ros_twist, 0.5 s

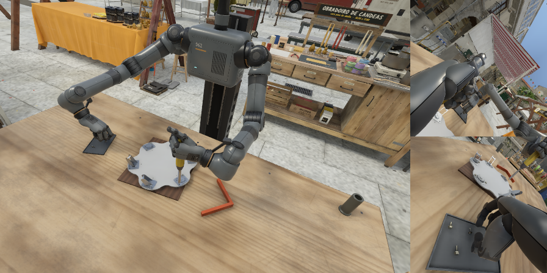R 584 -305 28, 0 2 -100, -13 99 2, 3, tips 17 32 107, 25 60 109, 6 44 75, -13 40 66. L 574 94 253, -49 -86 14, -87 48 -13, 0, tips 69 -94 79, 24 -37 69, 6 -36 68, -12 -32 64. Camera 1036 405 690, -72 -30 -63, -46 88 11

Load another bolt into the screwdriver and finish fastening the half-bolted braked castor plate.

right_twist: {linear: {x: 0.000, y: 0.000, z: 0.000}, angular: {x: 0.00, y: 0.00, z: 0.00}}
right_gripper: {position: 0.003}
right_thumb: {thumb_x: 0.000, thumb_y: 0.000, thumb_z: 0.000}
right_index: {index_x: 0.000, index_y: 0.000, index_z: 0.000}
right_middle: {middle_x: 0.000, middle_y: 0.000, middle_z: 0.000}
right_ring: {ring_x: 0.000, ring_y: 0.000, ring_z: 0.000}
left_twist: {linear: {x: -0.001, y: 0.002, z: -0.008}, angular: {x: 0.00, y: 0.00, z: 0.00}}
left_gripper: {position: 0.000}
left_thumb: {thumb_x: 0.000, thumb_y: 0.000, thumb_z: 0.000}
left_index: {index_x: 0.000, index_y: 0.000, index_z: 0.000}
left_middle: {middle_x: 0.000, middle_y: 0.000, middle_z: 0.000}
left_ring: {ring_x: 0.000, ring_y: 0.000, ring_z: 0.000}
